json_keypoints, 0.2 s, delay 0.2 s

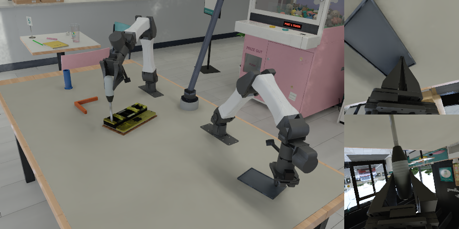R 453 1 209, 68 53 -52, -61 79 0, 37. L 139 682 15, 0 0 -100, -81 59 0, 1. Camera 965 1171 723, -52 -72 -45, -82 58 3
{"right": {"points": [371.6, -62.5, 271.1, 470.2, -21.9, 209.1, 435.3, 23.1, 209.2]}, "left": {"points": [139.3, 682.1, 135.0, 130.8, 688.5, 15.0, 148.1, 675.8, 15.0]}}

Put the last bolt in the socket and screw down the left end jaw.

{"right": {"points": [372.0, -62.2, 270.3, 467.4, -17.8, 208.2, 438.6, 19.4, 208.2]}, "left": {"points": [139.4, 682.1, 135.0, 131.5, 687.9, 15.0, 147.7, 676.1, 15.0]}}
